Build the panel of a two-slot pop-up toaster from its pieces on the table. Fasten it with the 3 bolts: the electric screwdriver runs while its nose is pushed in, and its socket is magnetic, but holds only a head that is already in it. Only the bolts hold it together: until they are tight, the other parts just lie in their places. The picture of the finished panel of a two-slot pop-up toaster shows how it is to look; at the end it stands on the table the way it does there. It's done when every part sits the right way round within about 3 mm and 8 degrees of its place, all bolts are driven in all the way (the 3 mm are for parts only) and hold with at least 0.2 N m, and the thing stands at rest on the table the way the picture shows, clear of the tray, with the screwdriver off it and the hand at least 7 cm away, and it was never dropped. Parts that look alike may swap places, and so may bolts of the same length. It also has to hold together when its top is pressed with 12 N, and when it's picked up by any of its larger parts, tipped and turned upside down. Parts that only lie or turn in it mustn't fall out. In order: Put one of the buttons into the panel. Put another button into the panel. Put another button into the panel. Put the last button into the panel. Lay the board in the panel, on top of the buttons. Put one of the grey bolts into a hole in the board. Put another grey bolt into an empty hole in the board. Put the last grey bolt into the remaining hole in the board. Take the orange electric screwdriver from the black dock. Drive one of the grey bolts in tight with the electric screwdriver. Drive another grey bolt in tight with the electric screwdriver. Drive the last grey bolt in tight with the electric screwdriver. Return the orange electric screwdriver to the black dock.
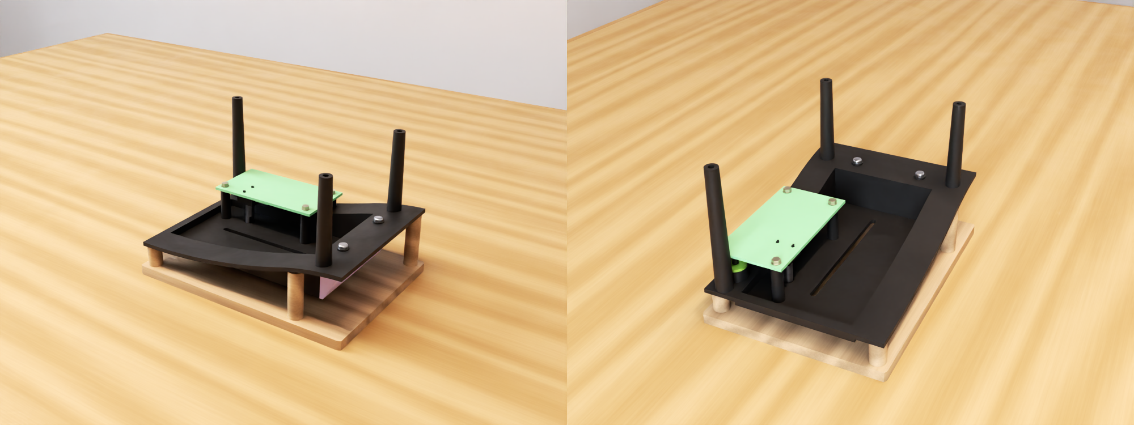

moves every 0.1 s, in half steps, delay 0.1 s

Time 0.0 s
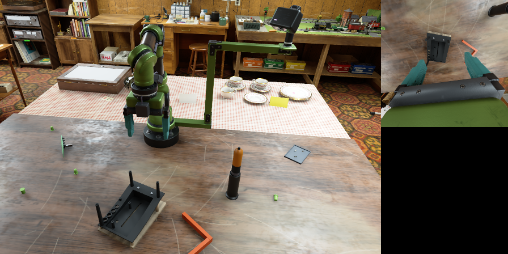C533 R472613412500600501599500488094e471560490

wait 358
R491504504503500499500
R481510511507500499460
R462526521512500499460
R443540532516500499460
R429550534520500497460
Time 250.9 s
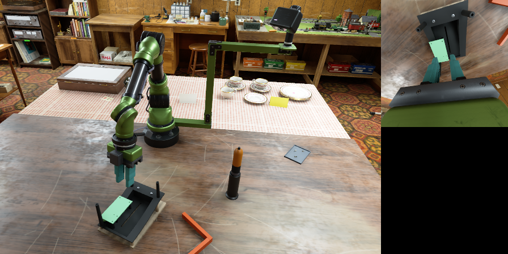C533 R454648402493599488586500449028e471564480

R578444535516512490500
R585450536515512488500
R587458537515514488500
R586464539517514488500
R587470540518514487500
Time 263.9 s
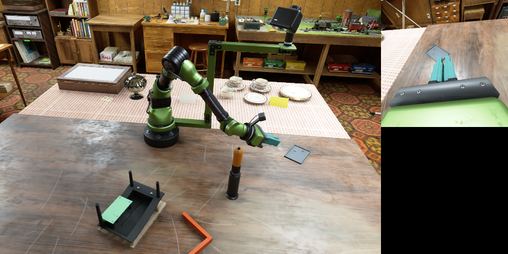C533 R590657466590541514516500401007e491575468

R408480469499492506500
R406482468499492506500
R406484464499492506500
R407482462498492508500
R407480462499490511500
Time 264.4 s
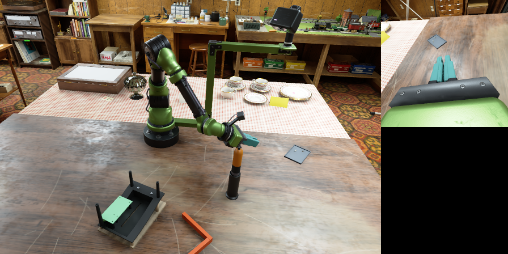C533 R565651456587546520523500403007e475567475

R407482462498490513500
R407486462498492513500
R408490465497492514500
R410490465496492516500
R407492462495492518500
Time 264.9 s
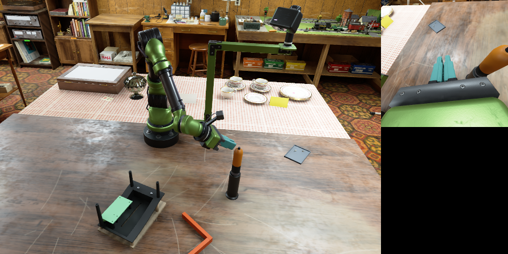C533 R541647447579556525530500405007e469563483

R404496460494490517500
R403498462493490519500
R404496465494492521500
R404496465493492523500
R403496462490492524500
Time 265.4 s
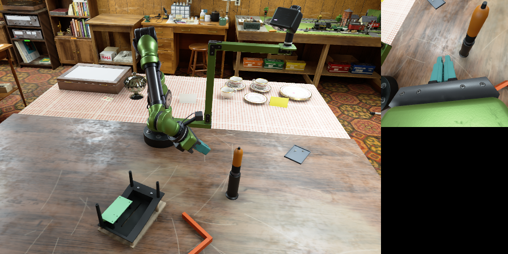C533 R516646437566571526537500407007e465562485

R403500462489492526500
R403506462488492528500
R401510465487492529500
R400512467486492531500
R404514467486492531500
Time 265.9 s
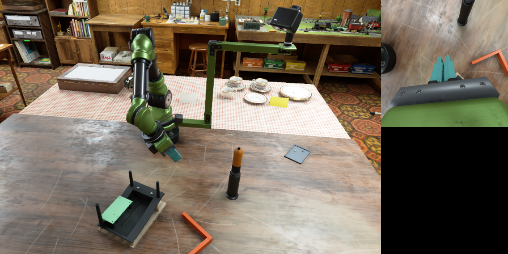C533 R490647427544587521543500410007e462563485

R409518467485492533500
R413522465483492534500
R415524464481492533500
R419526466481494533500
R423530470481494533500
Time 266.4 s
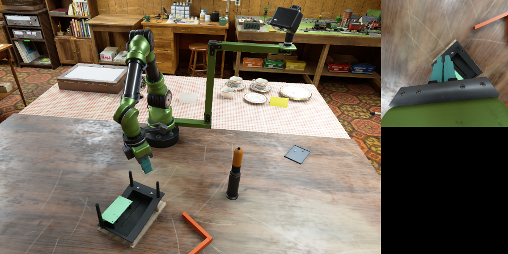C533 R466652417515598509550500413007e461563483

R426542474481494533500
R426554474482494531500
R440566481486496524500
R462568490490498515500
R484552496494498508500e490512479
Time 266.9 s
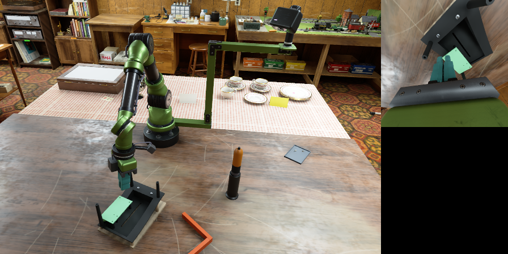C533 R447666410489599494554500416007e461565479

R496528500
R499512502
hold
hold
hold
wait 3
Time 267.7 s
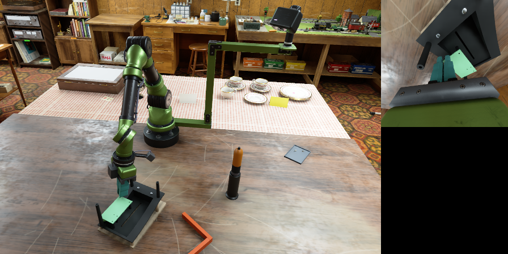C533 R446672410487599492554500416007e460567476

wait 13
R501500498
R502502496
R502504496
R502506496
R501506498
hold
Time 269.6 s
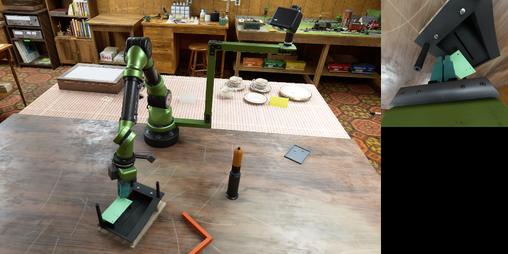C533 R447673409487599492554500416007e460568475

R500502500
R500504500
R500500500
hold
hold
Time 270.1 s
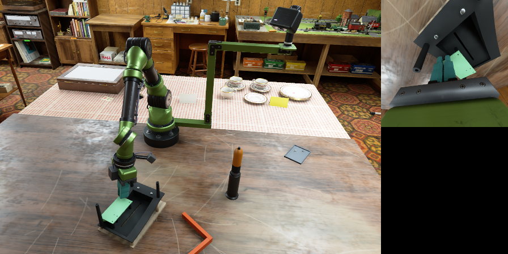C533 R447673409487599492554500416007e460568475

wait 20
R497498501
R497500501
hold
R500504500
hold
R500504500
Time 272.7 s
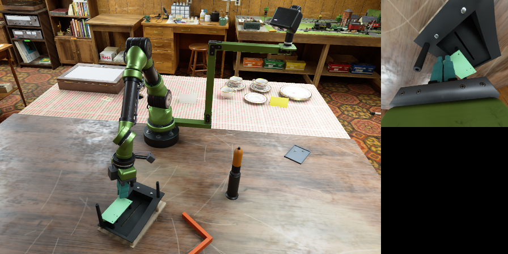C533 R446673409487599492554500416007e460568475

R500500500
hold
hold
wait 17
R500498500
hold
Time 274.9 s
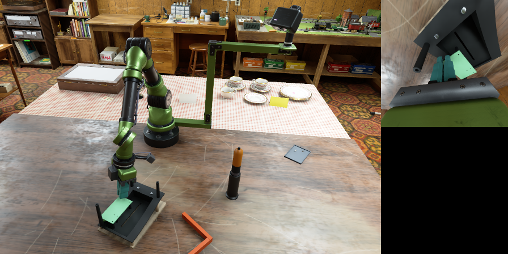C533 R446673409487599492554500416007e460568475

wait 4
R500502500
R500504500
hold
R500498500
hold
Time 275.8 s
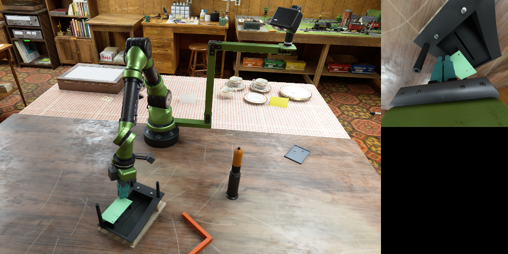C533 R446674409487599492554500416007e460568475

hold
hold
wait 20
R501502498
hold
R500500500
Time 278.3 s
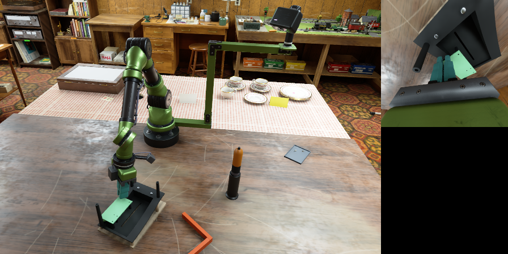C533 R446673409487599492554500416007e460568475

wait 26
R500502500
hold
hold
hold
hold
hold
hold
hold
hold
hold
hold
hold
hold
hold
hold
hold
hold
hold
hold
hold
hold
hold
R500502500
hold
hold
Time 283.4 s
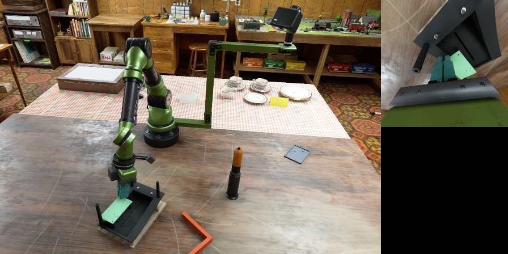C533 R446674409487599492554500416007e460568475

hold
R501502503
hold
R502502501
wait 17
R500500500500500500505
hold
hold
hold
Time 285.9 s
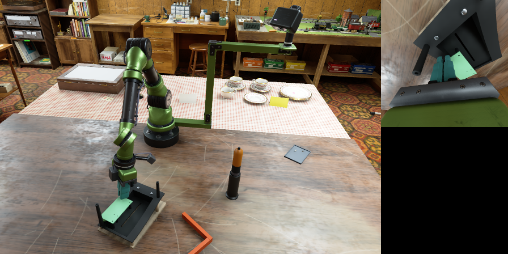C533 R447674410487599492554500416007e460568475

hold
hold
hold
hold
hold
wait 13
